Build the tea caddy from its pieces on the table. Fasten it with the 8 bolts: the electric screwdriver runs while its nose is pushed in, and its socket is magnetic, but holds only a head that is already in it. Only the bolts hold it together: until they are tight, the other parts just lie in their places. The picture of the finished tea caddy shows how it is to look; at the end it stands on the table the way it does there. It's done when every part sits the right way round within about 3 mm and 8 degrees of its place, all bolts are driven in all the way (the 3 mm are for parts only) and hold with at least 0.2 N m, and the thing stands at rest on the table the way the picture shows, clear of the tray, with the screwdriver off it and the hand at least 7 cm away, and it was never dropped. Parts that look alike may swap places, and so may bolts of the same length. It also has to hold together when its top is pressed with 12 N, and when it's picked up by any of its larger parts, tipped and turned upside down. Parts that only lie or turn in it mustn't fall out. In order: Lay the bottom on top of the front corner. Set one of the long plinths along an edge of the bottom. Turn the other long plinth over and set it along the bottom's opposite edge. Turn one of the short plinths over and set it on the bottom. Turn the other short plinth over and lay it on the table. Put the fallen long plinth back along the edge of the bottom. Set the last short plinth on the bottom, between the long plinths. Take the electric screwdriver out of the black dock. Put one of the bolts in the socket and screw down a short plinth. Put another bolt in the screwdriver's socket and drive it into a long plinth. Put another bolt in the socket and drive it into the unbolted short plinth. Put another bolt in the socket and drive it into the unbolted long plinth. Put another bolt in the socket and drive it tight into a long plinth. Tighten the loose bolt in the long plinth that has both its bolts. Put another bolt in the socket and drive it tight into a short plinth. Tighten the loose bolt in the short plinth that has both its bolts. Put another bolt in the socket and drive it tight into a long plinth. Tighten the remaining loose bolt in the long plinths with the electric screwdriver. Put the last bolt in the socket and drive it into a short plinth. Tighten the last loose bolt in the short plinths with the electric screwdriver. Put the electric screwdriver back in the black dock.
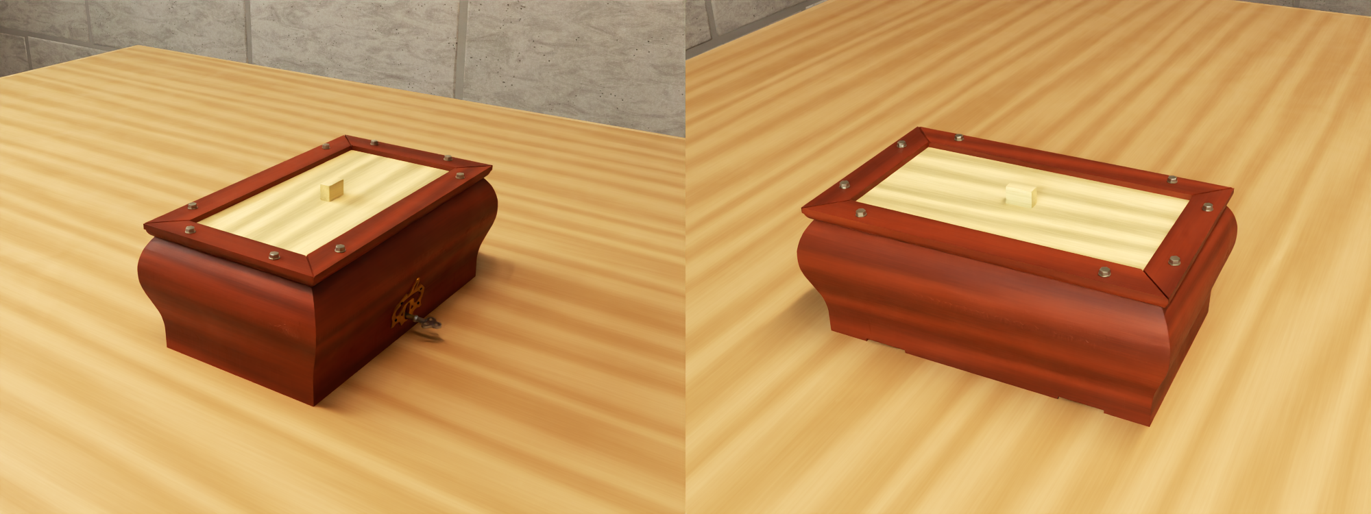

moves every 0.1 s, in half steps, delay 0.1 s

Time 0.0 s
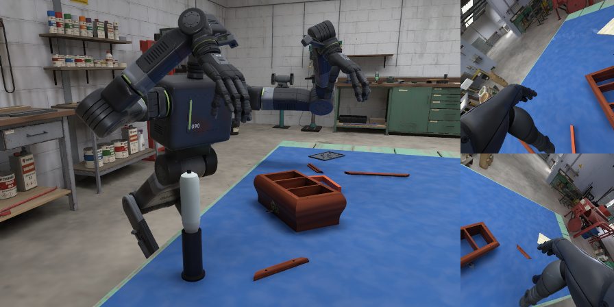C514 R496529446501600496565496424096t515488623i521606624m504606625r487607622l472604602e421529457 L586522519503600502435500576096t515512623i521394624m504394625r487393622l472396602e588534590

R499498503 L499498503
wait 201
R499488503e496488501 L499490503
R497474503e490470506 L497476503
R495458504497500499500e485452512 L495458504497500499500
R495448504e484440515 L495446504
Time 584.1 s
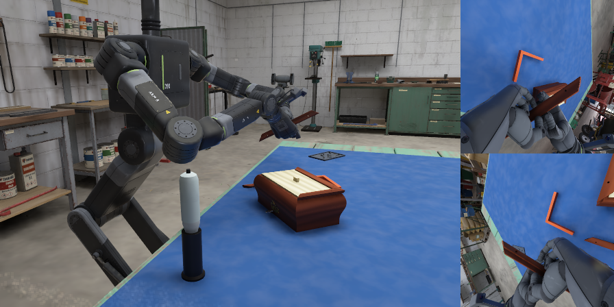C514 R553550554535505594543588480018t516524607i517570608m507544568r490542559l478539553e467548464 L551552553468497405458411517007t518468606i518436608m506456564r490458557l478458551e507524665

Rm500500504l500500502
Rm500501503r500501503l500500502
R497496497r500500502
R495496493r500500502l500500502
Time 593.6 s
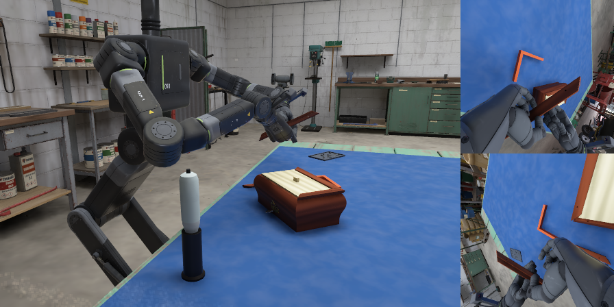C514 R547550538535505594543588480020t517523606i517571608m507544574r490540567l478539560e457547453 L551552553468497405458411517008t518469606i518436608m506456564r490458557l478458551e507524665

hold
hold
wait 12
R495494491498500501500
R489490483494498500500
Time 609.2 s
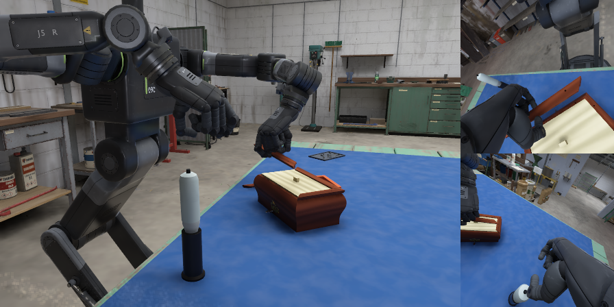C514 R487536400509597522598496480020t517523606i517571608m507544574r490540567l478539560e384494383 L528562475516599499593486535007t517468606i518436607m506456564r490458557l478458551e534504552

L496552501508498477500e498500484
L496538501506500483500
L498518501503500490500
L499506503500500496500
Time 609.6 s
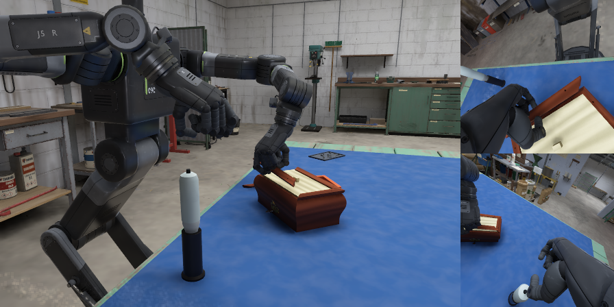C514 R486536400509597523598496479020t517523606i517571608m507544574r490540567l478539560e384494383 L527572475528596504590473534007t517468606i518436607m506456564r490458557l478458551e533505550

hold
hold
hold
hold
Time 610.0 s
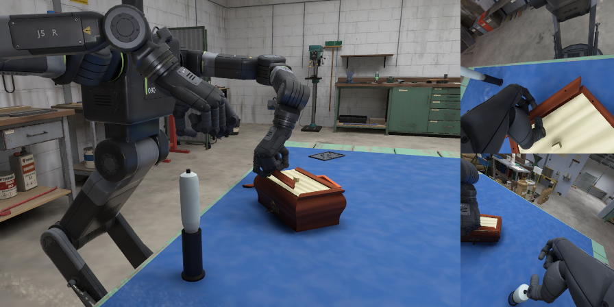C514 R486536400509597522598496480020t517523606i517571608m507544574r490540567l478539560e384494383 L528572475529596504589471534007t517468606i518436607m506456564r490458557l478458551e533505550

hold
Lt501497499
hold
hold
hold
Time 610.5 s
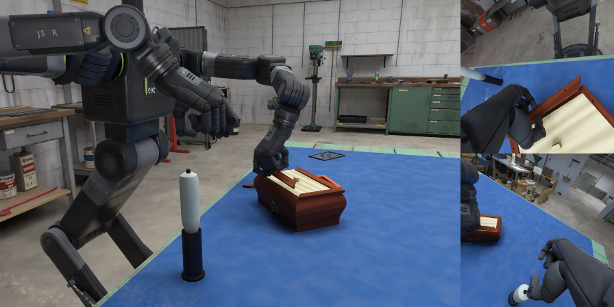C514 R486536400509597523598496480020t517523606i517571608m507544574r490540567l478539560e384494383 L527572475529596504589472534007t518468606i518436607m506456564r490458557l478458551e533505550

hold
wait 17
Lt500496499
hold
hold
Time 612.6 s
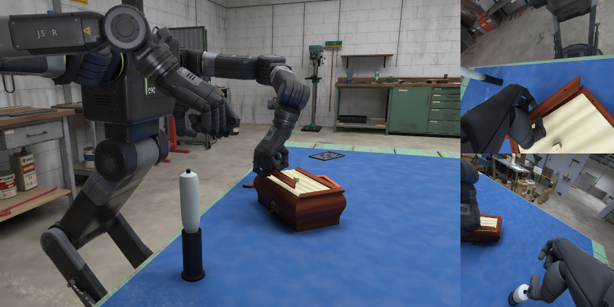C514 R486536400509597523598496480020t517523606i517571608m507544574r490540567l478539560e384494383 L527572475529596504589472534007t518468606i518436607m506456564r490458557l478458551e533505550

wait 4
L501500502498500501500
L505508502494500500500
L508518505489500500500
L508522505
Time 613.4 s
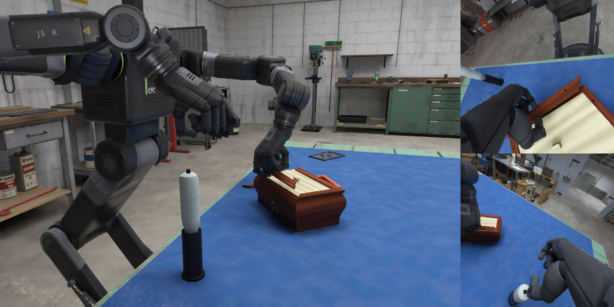C514 R486536400509597523598496480020t517523606i517571608m507544574r490540567l478539560e384494383 L528573475529596502589473535007t518468606i518436607m506456564r490458557l478458551e534506552

L505518502494500500500
hold
L499502503
hold
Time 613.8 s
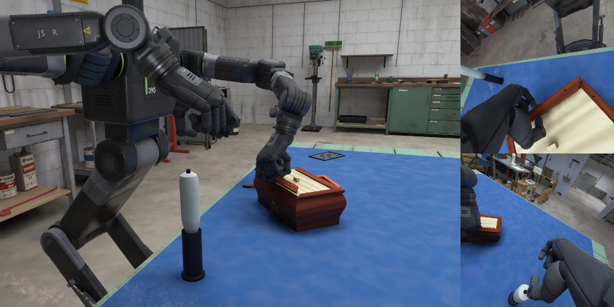C514 R486536400509597523598496480020t517523606i517571608m507544574r490540567l478539560e384494383 L529577475529596498590474536007t518468606i518436607m506456564r490458557l478458551e533508553

Lt500496498
hold
L501498502
hold
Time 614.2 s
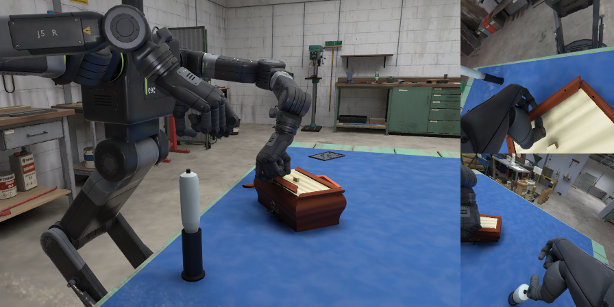C514 R486536400509597523598496479020t517523606i517571608m507544574r490540567l478539560e384494383 L529577475529596498590474536007t517468606i518436607m506456564r490458557l478458551e534508553

hold
hold
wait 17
L499500503501500502500
L499504503
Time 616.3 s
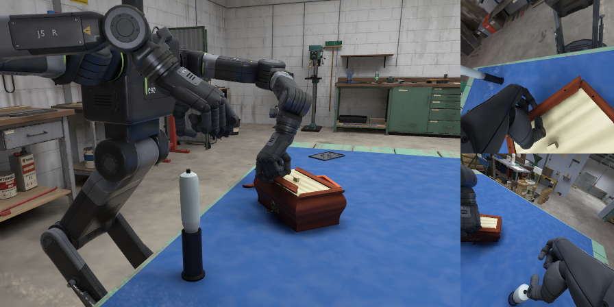C514 R486536400509597523598496480020t517523606i517571608m507544574r490540567l478539560e384494383 L529577475528596498590474536007t517468606i518436607m506456564r490458557l478458551e533509553

L499506503
L500506504503500501500
L500506504
L501506502
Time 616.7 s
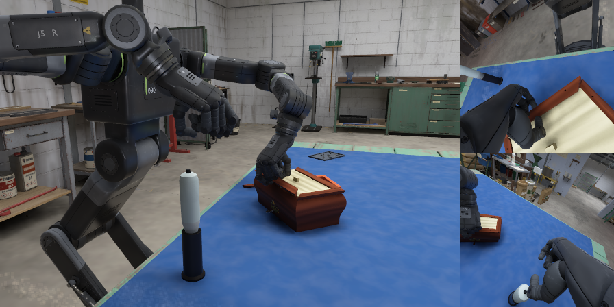C514 R486536400509597523598496480020t517523606i517571608m507544574r490540567l478539560e384494383 L529578475527596500590475536007t517468606i518436607m506456564r490458557l478458551e533510552

L501506502
L498506501
L498506501t500497499
L499506503
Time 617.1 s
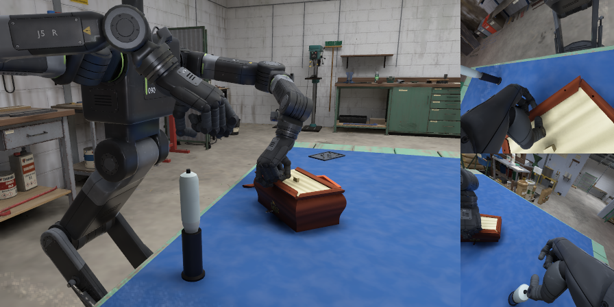C514 R486536400509597523598496480020t517523606i517571608m507544574r490540567l478539560e384494383 L529580475527596500590475536007t517468606i518436607m506456564r490458557l478458551e533511551

L501506502
L499498503
hold
hold
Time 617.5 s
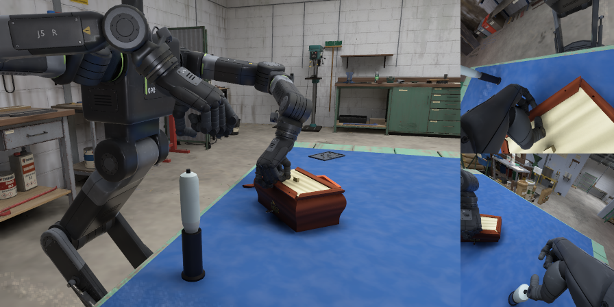C514 R486536400509597523598496480020t517523606i517571608m507544574r490540567l478539560e384494383 L529580475527596500590475536008t517469606i518436607m506456564r490458557l478458551e533511551

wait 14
Lt501496499
hold
hold
hold
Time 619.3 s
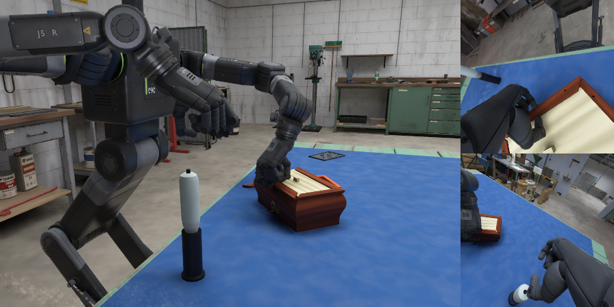C514 R486536400509597523598496480020t517523606i517571608m507544574r490540567l478539560e384494383 L529580475527596500590475536007t517468606i518436607m506456564r490458557l478458551e533511552

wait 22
L501498502
L501498504
hold
L503498503
hold
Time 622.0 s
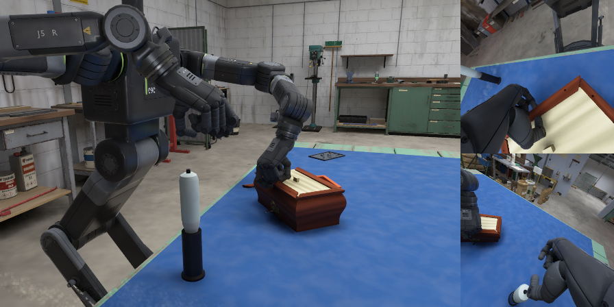C514 R486536400509597523598496480020t517523606i517571608m507544574r490540567l478539560e384494383 L529580476527596500590475536007t518468606i518436607m506456564r490458557l478458551e533511552

L503500501
hold
Lt500497499
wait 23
Lt500498499i500503499
Lt500499500i500501500
Lt500501500i500499500
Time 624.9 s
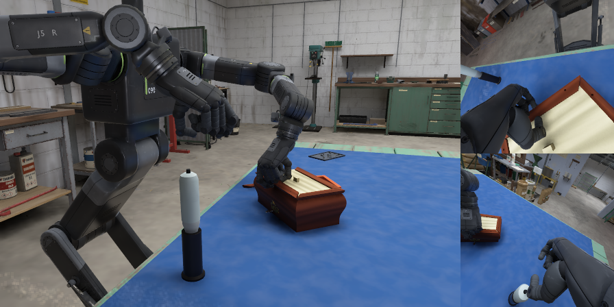C514 R486536400509597523598496480020t517523606i517571608m507544574r490540567l478539560e384494383 L530580475527596500590475536008t518469606i518436608m506456564r490458557l478458551e533511552

Lt500502500i500499500
Lt500503501i500498500
Lt500503501i500497500
Lt500504501i500497500
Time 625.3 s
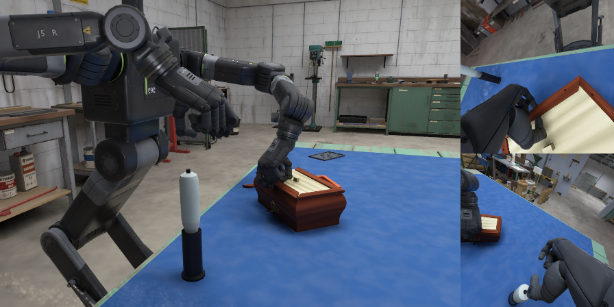C514 R486536400509597523598496480020t517523606i517571608m507544574r490540567l478539560e384494383 L530580475527596500590475536012t518471606i518434608m506456564r490458557l478458551e533511552

hold
Lt500502500m500500501r500500501l500500501
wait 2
Lm500500501r500501501l500501501
hold
L499494503m500501502r500501502l500501501
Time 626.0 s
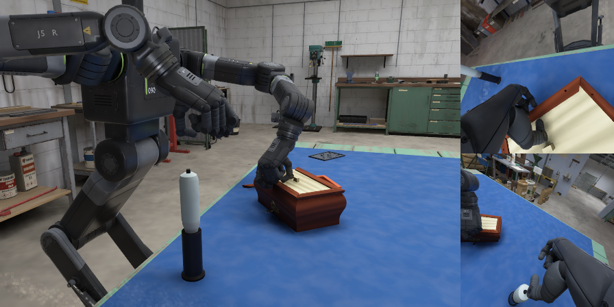C514 R486536400509597523598496480020t517523606i517571608m507544574r490540567l479539560e384494383 L530580475527596500590475536016t518475606i518432608m506456565r490458558l478459553e533511552

L501490502m500501502l500500502
L504478499m500501505r500501504l500501504
L507468497m500500506r500501505l500501504
L510456494m500500505r500501505l500501504
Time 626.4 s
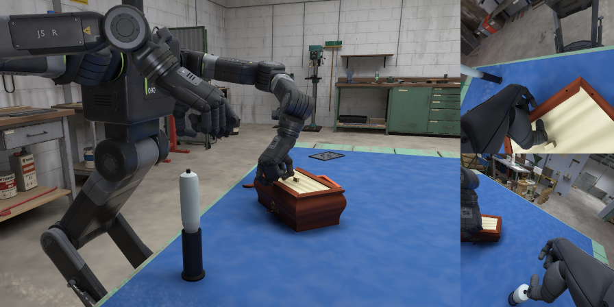C514 R486536400509597523598496480020t517523606i517571608m507544574r490540567l479539560e384494383 L531577475527596500590475536015t518475606i518432608m506457570r490460562l478460556e533509551

L514450491m500500503
L512456491t499500500m500500502r500500502
L508472493
Ll501500501
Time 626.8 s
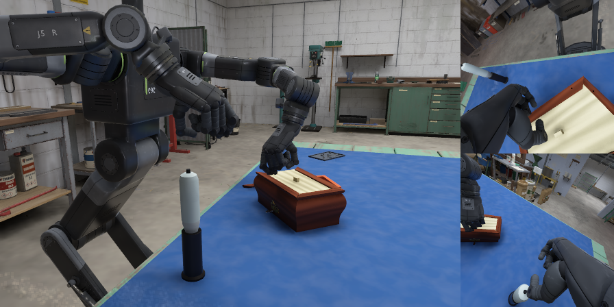C514 R486536400509597523598496480020t517523606i517571608m507544574r490540567l479539560e384494383 L533569473527596500590475536015t517475606i518432608m506457574r490460566l478461559e533506550

L502494499
hold
hold
hold
hold
hold
L499498503
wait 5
L499498503
hold
hold
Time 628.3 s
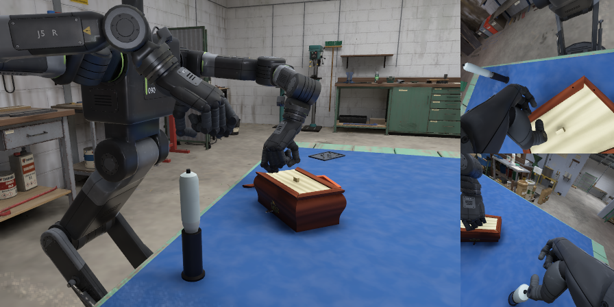C514 R486536400509597523598496480020t517523606i517571608m507544574r490540567l479539560e384494383 L533568473527596500590475536015t517475606i518432608m506457574r490460566l479461560e533506550

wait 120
L500494506498496501500t500503500i499497500
L501490515495492504500
L503480531493482509500t500502500e506492545
L503472548491474516500
L502464568489464521500
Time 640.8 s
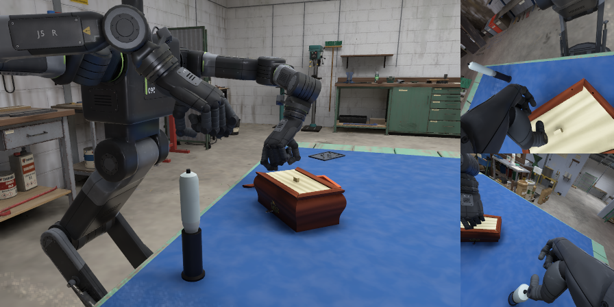C514 R486536400509597523598496480020t517523606i517571608m507544574r490540567l479539560e384493383 L533566476523597499587480544019t517477606i517429608m506457574r490460566l479461560e534504559

L498464580488454524500
L499464592487446522500e488494635
L497468600489444517500
L496480602494442511500
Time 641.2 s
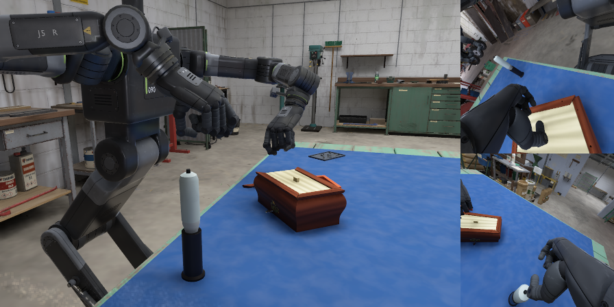C514 R487536400509597523598496480020t517523606i517571608m507544574r490540567l479539560e384494383 L533559492509599495570497572019t517477606i517429608m506457574r490460566l479461560e532504585

L494492603498440507500
L494510603501440504500
L494522603501440504500
L495534598501442504500e431494599
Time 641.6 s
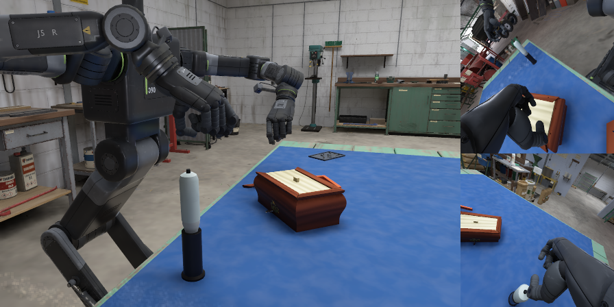C514 R486536400509597523598496479020t517523606i517571608m507544574r490540567l479539560e384494384 L531559512507600497534500594019t517477606i517429608m506457574r490460566l479461560e521503611

L499540592500444504500
L501548585499448503500
L499558582501450502500
L498560574501456502500
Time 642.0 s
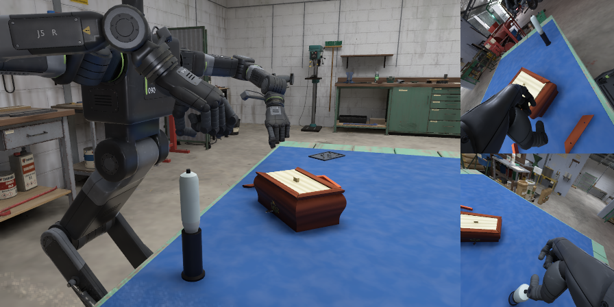C514 R486536400509597523598496480020t517523606i517571608m507544574r490540567l479539560e384494384 L531568530506600499496501600019t517477606i517429608m506457574r490460566l479461560e506503626

L499554565501462504500
L500538549501472502500
L500524532500482500500
L501512519500490500500
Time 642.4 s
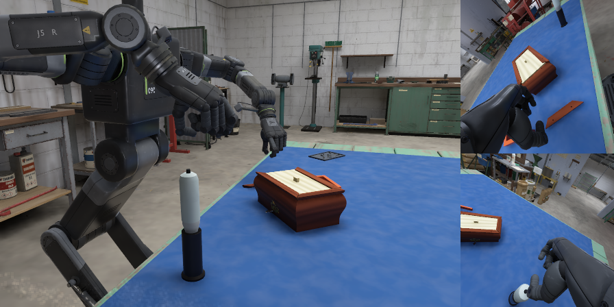C514 R486536400509597522598496480020t517523606i517571608m507544574r490540567l479539560e384494384 L530577542504600500471501596019t517477606i517429608m506457574r490460566l479461560e498503632

hold
hold
hold
hold
hold
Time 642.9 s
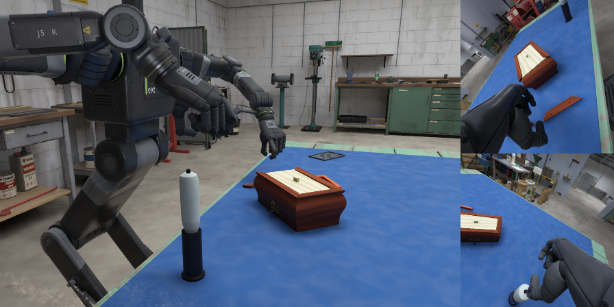C514 R486536400509597522598496480020t517523606i517571608m507544574r490540567l479539560e384494384 L530578543504600501469501595019t517477606i517429608m506457574r490460566l479461560e498503633

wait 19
L500500500
L497506499
L495516493498500501500
L490532485497500499500
L485548478496500500500
